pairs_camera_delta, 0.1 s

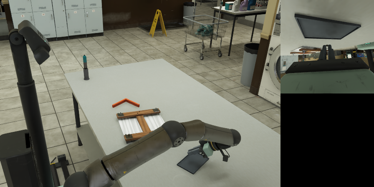R 250 291 1344, -73 41 54, -38 42 -83, 6. Base. Camera 919, 0 -89 -45

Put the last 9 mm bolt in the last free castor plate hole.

position x=-1 y=-31 z=-3 rotation rx=-6.2 ry=+10.9 rz=-9.2 grip=-6
